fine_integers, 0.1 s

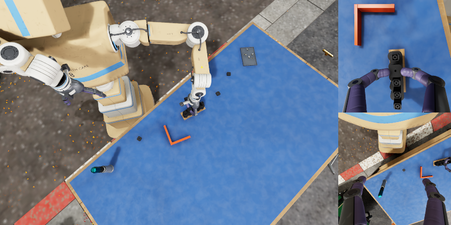R 280 54 468, 0 0 -100, 0 100 0, 126, tips 0 -74 146, 0 74 147. L 310 506 84, 14 -18 -97, -96 -27 -9, 21, tips 0 21 130, 0 -17 130. Base. Camera 606 371 1136, -28 1 -96, 20 98 -5
27952,5429,46765,54,31408,30,12610,0,-7438,14612,0,7363,14674,31032,50574,8399,24329,-18661,3391,2079,0,2063,12998,0,-1676,13036,0,0,0

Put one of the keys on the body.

27955,5433,46763,54,31407,32,12610,0,-7436,14613,0,7361,14675,31108,50783,8430,24178,-18519,3653,617,0,1696,12847,0,-1274,12851,1,-1,0
